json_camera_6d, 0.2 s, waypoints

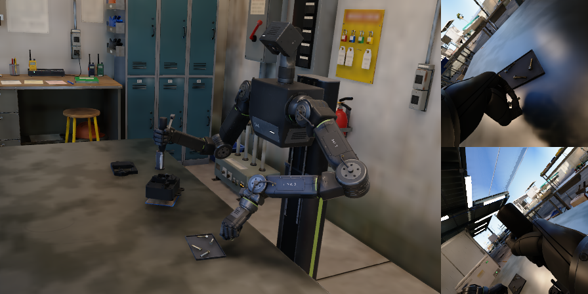R -194 -43 1653, 65 19 -73, -74 -4 -67, 0, tips 30 54 86, 16 29 61, 4 27 61, -7 24 58, -18 23 58. L 32 305 1405, -7 96 28, 82 -11 57, 0, tips 15 -34 89, 16 -45 91, 6 -38 53, -9 -36 47, -18 -35 43. Base. Camera 699, 6 -96 -28
{"right": {"position": [-0.194, -0.043, 1.653], "rotation": [0.156, -0.981, -0.118, -0.743, -0.038, -0.669], "gripper": 0.000, "thumb": [0.030, 0.054, 0.086], "index": [0.016, 0.029, 0.061], "middle": [0.004, 0.027, 0.061], "ring": [-0.007, 0.024, 0.058], "little": [-0.018, 0.023, 0.058]}, "left": {"position": [0.032, 0.305, 1.405], "rotation": [-0.574, -0.264, 0.775, 0.816, -0.106, 0.568], "gripper": 0.000, "thumb": [0.015, -0.034, 0.089], "index": [0.016, -0.045, 0.091], "middle": [0.006, -0.038, 0.053], "ring": [-0.009, -0.036, 0.047], "little": [-0.018, -0.035, 0.043]}, "base": [0.000, 0.000, 0.000]}

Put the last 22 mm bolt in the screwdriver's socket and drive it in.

{"right": {"position": [-0.194, -0.043, 1.653], "rotation": [0.158, -0.980, -0.122, -0.744, -0.037, -0.668], "gripper": 0.000, "thumb": [0.028, 0.063, 0.080], "index": [0.018, 0.038, 0.042], "middle": [0.004, 0.038, 0.047], "ring": [-0.008, 0.036, 0.042], "little": [-0.019, 0.035, 0.038]}, "left": {"position": [0.038, 0.319, 1.413], "rotation": [-0.581, -0.262, 0.770, 0.811, -0.111, 0.574], "gripper": 0.000, "thumb": [0.017, -0.047, 0.081], "index": [0.019, -0.031, 0.080], "middle": [0.006, -0.038, 0.053], "ring": [-0.009, -0.036, 0.047], "little": [-0.017, -0.034, 0.043]}, "base": [0.000, 0.000, 0.000]}
